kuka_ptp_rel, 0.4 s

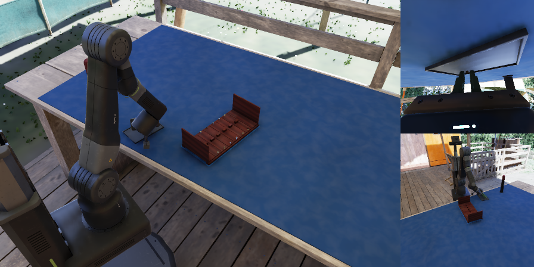R joints -18 30 118 103 35 42, 386 258 18, 34 71 -62, -90 43 0, 12. Torso joints 303. Base. Camera -75 -755 958, 44 59 -68, 79 -61 -2

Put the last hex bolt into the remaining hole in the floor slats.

PTP_REL {A1 0.07, A2 0.08, A3 0.15, A4 0.41, A5 0.14, A6 -0.52}
GRIP(0.0)
